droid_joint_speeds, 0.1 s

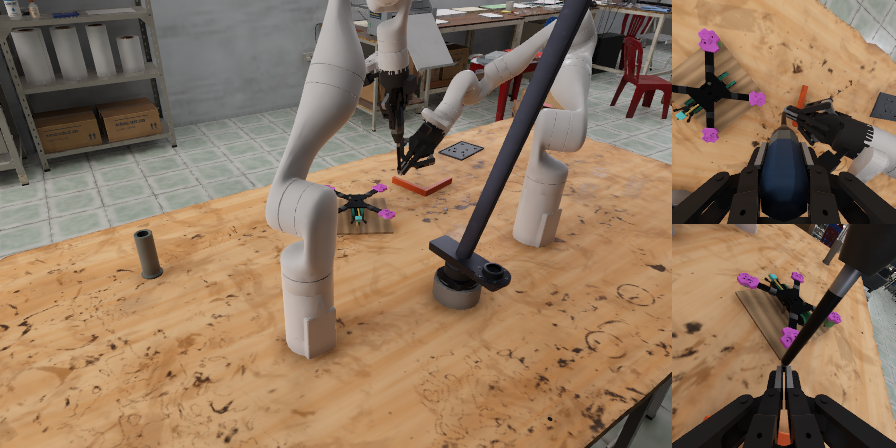R joints -56 70 -63 114 12 36 122, 426 -207 848, -6 79 -61, 86 35 36, 2. L joints 63 34 20 73 -18 65 -65, 408 -152 1009, 6 -19 -98, 39 -90 20, 34. Camera -542 664 1433, 72 -47 -52, -55 -84 0

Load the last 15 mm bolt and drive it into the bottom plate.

[0.00, -0.03, -0.02, 0.01, -0.02, 0.01, -0.02, 1.00, 0.00, 0.00, 0.00, 0.00, 0.00, 0.00, 0.00, 0.72]
